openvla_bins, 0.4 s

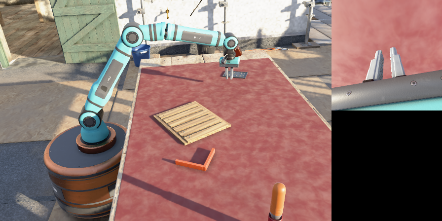R 385 -204 1852, 10 86 51, -94 -9 33, 15. Base. Camera 832, -8 -87 -49

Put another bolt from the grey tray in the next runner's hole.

172 93 186 142 132 123 35 128 128 128
